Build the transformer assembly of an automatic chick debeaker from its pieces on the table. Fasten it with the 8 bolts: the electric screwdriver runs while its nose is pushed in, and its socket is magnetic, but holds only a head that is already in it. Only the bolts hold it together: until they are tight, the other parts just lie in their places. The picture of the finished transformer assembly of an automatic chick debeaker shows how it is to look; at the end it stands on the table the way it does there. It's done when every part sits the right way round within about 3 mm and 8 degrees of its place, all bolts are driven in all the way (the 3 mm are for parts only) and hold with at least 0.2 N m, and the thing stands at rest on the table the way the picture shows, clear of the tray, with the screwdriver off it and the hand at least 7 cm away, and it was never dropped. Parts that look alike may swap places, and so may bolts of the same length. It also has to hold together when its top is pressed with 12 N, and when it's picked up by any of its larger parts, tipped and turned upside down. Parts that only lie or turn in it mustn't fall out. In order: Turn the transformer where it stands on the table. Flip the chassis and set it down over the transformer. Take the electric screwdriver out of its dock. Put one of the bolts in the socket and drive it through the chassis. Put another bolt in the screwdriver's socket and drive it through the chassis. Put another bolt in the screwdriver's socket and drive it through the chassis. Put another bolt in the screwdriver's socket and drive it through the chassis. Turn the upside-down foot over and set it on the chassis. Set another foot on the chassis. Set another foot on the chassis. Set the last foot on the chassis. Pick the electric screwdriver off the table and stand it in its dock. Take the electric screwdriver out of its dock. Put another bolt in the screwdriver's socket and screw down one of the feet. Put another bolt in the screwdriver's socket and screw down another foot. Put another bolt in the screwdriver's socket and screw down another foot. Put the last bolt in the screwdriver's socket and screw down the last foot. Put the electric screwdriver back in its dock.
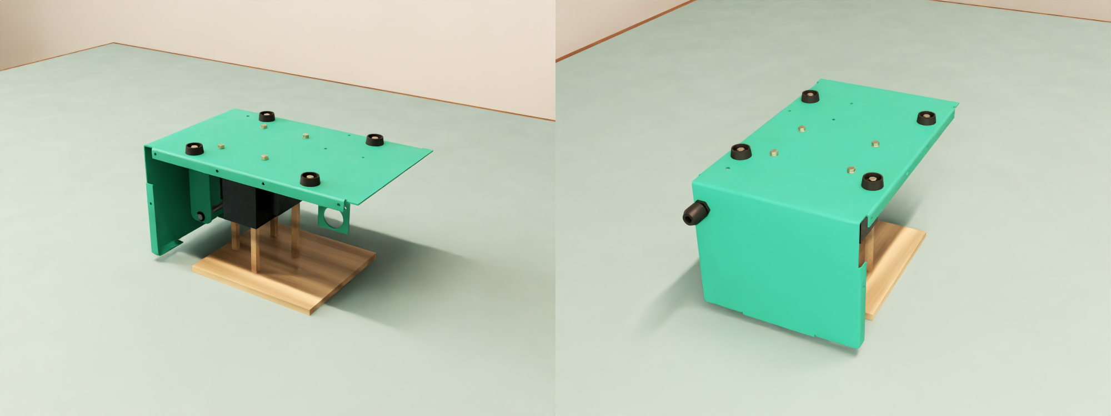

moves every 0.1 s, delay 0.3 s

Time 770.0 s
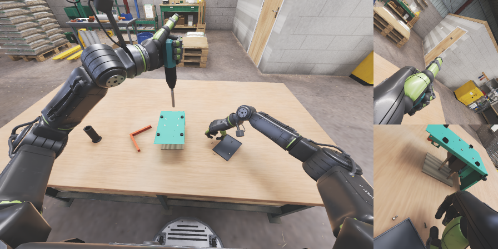C547 R538643355500600499404500526006t518531607i518563608m506543574r490540566l479539559e600587288 L504529349599506514514500401000t565404579i522464571m505465572r489466572l471452579e403573299 E502547

hold
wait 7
R500499499
R500502499
R500505499
R500510500
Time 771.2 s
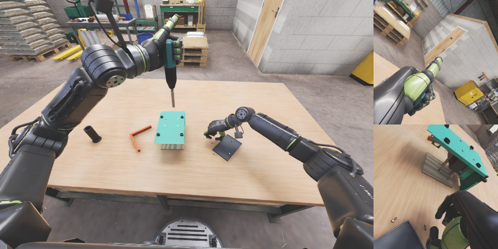C547 R537644355499600501404499527006t518531607i518563608m506543574r490540566l479539559e600587288 L504529349599506514514500401000t565404579i522464571m505465572r489466572l471452579e403573299 E502547

R501513500
R501513500
R501511500
R500508499
R500503499
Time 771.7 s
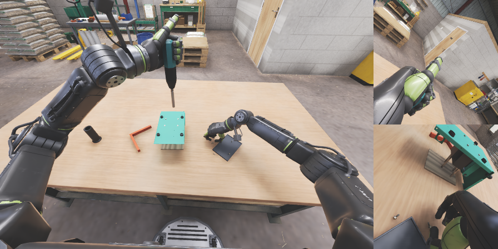C547 R537649355499600500404499527006t518531607i518563608m506543574r490540566l479539559e599589288 L504529349599506514514500401000t565404579i522464571m505465572r489466572l471452579e403573299 E502547

R500500499
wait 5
R500500499
hold
R498500500
R495500501
